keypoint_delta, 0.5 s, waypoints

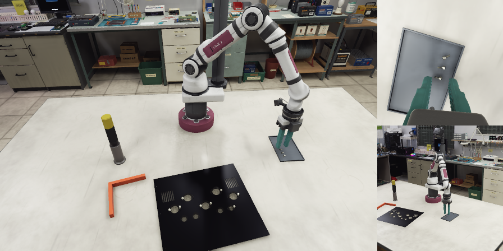R 354 639 671, -1 100 0, -97 -1 -23, 24. Camera 675, -2 62 78, 100 3 0

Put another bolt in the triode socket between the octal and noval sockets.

R501505501502499501502500501
